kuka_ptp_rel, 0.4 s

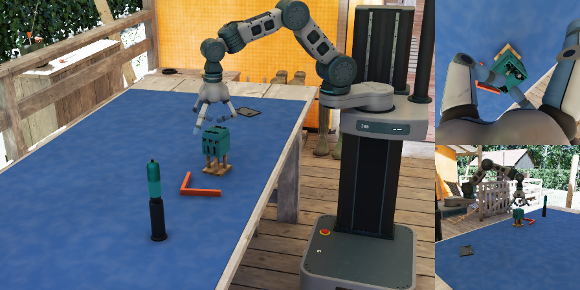R joints 53 2 33 83 0 63 -135, 415 -499 167, 0 0 -100, 17 98 0, 16, tips 0 -17 127, 124 0 138, 0 18 127, -124 0 138. Torso joints 572. Base. Camera 1994 88 823, -86 -32 -40, -33 94 -3

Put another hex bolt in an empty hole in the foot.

PTP_REL {A1 -0.01, A2 0.17, A3 0.17, A4 0.07, A5 0.03, A6 -0.24, A7 0.57}
GRIP(15.6)
